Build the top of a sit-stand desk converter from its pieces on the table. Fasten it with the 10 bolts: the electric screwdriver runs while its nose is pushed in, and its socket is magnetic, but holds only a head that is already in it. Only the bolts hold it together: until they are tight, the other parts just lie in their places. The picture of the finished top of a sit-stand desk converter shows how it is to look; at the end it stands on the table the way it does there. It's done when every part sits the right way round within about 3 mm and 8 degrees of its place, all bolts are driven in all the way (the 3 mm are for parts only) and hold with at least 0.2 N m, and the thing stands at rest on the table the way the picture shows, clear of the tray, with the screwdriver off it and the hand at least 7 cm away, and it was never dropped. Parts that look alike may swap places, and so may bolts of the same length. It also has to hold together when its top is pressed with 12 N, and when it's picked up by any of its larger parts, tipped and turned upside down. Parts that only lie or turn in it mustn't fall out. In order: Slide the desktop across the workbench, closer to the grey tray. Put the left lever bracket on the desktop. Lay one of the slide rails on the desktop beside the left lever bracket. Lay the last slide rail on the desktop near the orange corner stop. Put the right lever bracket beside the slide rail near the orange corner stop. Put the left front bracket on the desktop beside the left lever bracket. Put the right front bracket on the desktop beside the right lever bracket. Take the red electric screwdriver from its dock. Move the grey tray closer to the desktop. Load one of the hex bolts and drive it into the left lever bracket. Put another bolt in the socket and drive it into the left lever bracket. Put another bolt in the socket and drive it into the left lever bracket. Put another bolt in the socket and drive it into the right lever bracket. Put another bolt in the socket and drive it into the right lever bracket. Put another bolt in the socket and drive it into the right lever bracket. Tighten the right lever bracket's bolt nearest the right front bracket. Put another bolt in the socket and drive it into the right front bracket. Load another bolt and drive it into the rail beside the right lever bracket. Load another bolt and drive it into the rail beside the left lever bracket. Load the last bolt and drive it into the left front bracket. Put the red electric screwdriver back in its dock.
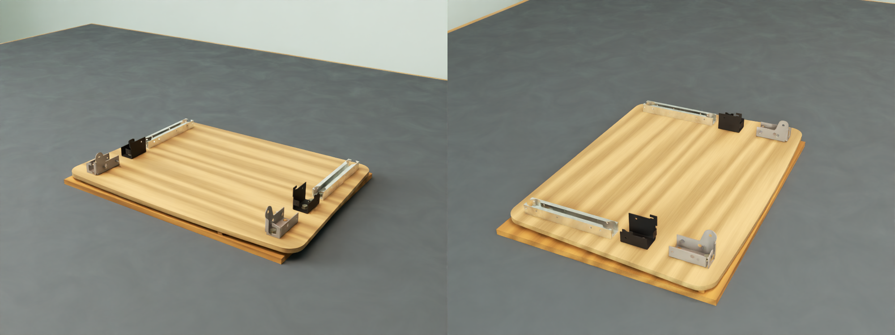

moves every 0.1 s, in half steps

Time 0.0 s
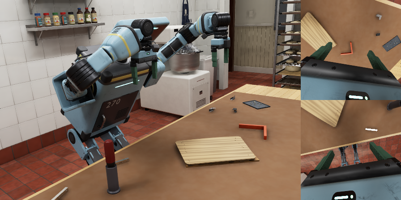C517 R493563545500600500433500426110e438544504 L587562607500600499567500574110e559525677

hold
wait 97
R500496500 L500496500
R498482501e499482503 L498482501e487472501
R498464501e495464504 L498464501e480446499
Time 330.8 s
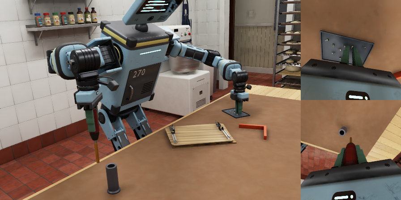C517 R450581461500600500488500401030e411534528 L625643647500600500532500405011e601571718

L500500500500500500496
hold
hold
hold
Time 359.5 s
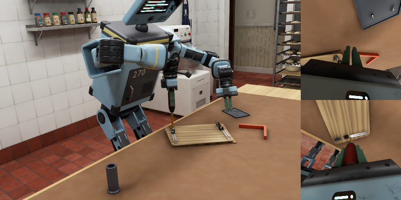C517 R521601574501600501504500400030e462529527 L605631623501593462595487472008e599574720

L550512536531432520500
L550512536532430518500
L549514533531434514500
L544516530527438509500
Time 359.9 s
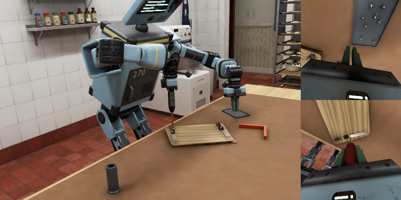C517 R522600574501600500504500400030e462528527 L615633629501599483599502517008e601575713

L535516523521450505500
L525514516516464502500
L512512510511480500500
L504508505504492500500
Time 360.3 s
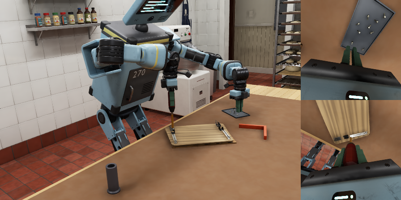C517 R522600574501600500504500400030e462528527 L622637634500600499587500550008e601576708

hold
L500502500
hold
hold
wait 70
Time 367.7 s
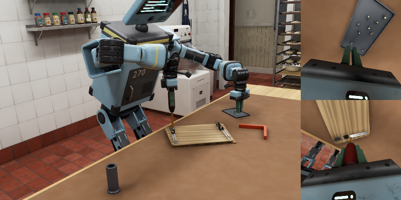C517 R522600574501600500504500400030e462528527 L622638634500600499586501551008e601576708

R500502500 L500502500
R500506500e503496501 L502508499
R500508500 L500510500500498500500e501496497
R498508501 L500508500
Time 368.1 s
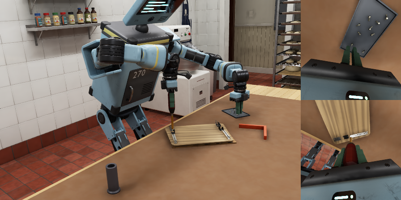C517 R522602574501600500504500400030e462528527 L622639634500600499586500552008e601577708

R500508500 L501504497
R498514501 L496516501
R500508500 L500508500
R500510500 L501510502
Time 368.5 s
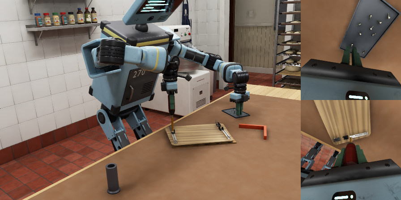C517 R521605574501600501504500400030e463529527 L622641634500600499586501552008e600576708

R500510500 L501512502
R500508500 L500510500
R498510501 L500506500
R498510501 L501502502500498500500
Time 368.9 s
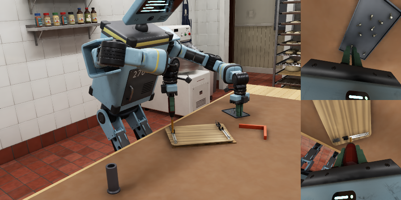C517 R521607574501600501504501400030e463530527 L622643634500600499586501552008e600577707

R500510500
R502508499 L500500500
R500508500
R500498500 L500500500
